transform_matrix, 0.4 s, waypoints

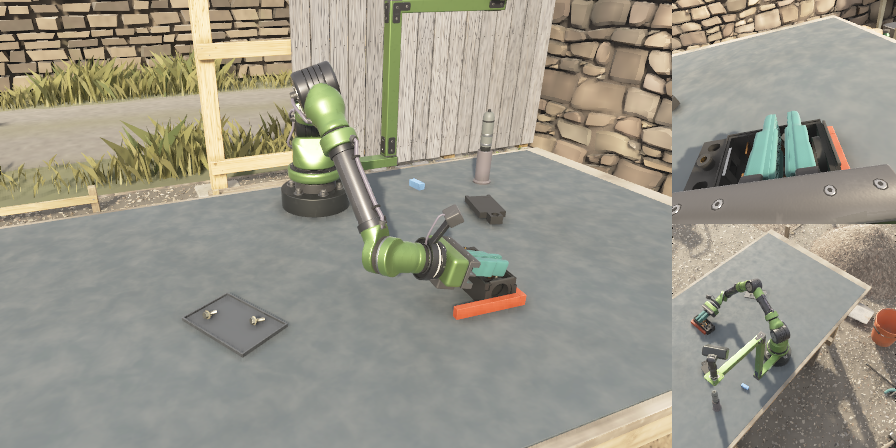R 501 150 55, 7 96 -26, 100 -7 -1, 10. Camera 1104 -386 493, -84 33 -43, 37 93 -1
matrix: 0.029 0.997 0.067 0.501 0.258 -0.072 0.963 0.150 0.966 -0.011 -0.260 0.055; gripper: 0.010

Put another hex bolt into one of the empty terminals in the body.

matrix: 0.027 0.998 0.059 0.502 0.258 -0.064 0.964 0.150 0.966 -0.011 -0.260 0.054; gripper: 0.021
